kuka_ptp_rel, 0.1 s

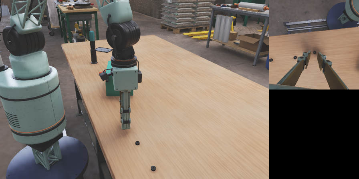R joints 95 33 127 -1 20 -42, -23 -597 41, 0 0 -100, 79 61 0, 33. Torso joints 15. Base. Camera -607 -960 538, 78 43 -46, 48 -88 0

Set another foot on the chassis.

PTP_REL {A1 -0.09, A2 0.18, A3 0.08, A4 -0.02, A5 -0.25, A6 0.11}
GRIP(30.4)
